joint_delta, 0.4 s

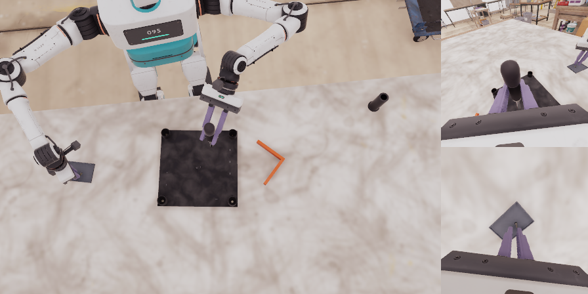R joints 111 56 -120 79 -80 80 -91, 527 -428 34, 4 -7 -100, 94 35 1, 12. L joints 111 53 -88 112 -98 53 -147, 571 107 273, 67 -47 -57, -58 -82 0, 29. Torso joints 213. Base. Camera 903 79 1375, -26 5 -96, 22 98 -1

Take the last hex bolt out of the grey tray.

R500502501518480492458500 L501500501501500501500471 B500500500
